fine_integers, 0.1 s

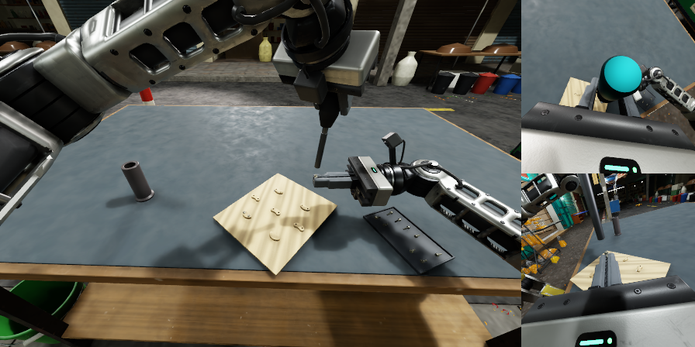R 459 -105 110, 0 100 -7, 100 0 0, 2. L 463 -98 272, 58 -40 -71, -57 -82 0, 35. Base. Camera 127 4 378, 79 4 -61, 5 -100 0
45938,-10547,10975,-12592,-12616,-11715,196,46311,-9816,27204,25837,-8140,10658,3478,0,0,0

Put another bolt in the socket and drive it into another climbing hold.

45863,-10492,10992,-12552,-12606,-11754,349,46355,-9859,26795,25788,-8124,10706,0,-10,2,0
